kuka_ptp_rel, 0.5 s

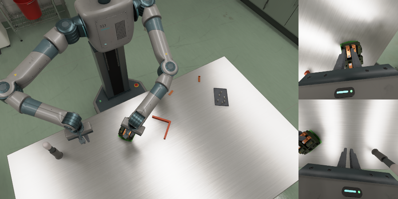R joints 78 64 -90 108 -98 82 51, 546 -405 150, -1 0 -100, -11 -99 0, 13. L joints 70 -6 -86 58 -95 82 10, 594 -162 75, -21 -15 -97, -76 -60 26, 22. Torso joints 753. Base. Camera 1089 -296 1293, -46 25 -85, 48 88 0

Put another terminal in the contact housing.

L: PTP_REL {A1 0.05, A2 -0.03, A3 0.01, A4 0.01, A5 0.08, A6 0.13, A7 0.07}
L: GRIP(19.4)
